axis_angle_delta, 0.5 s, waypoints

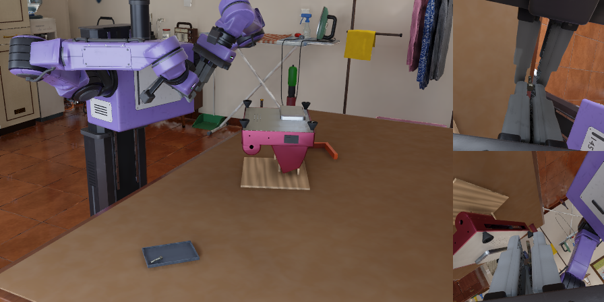R 435 -178 306, -41 71 -58, -90 -18 40, 14. L 438 -149 324, -32 -37 -87, -89 -18 41, 7. Base. Camera 1325 -1069 587, -61 72 -33, 76 65 1

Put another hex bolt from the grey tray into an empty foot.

right position: 3.9 -9.5 -7.1; rotation: -0.97 -0.24 -0.03 16.5
left position: -1.7 6.7 -0.1; rotation: 0.45 0.18 0.87 24.0; gripper: 0.0
base: 0.0 0.0 0.0
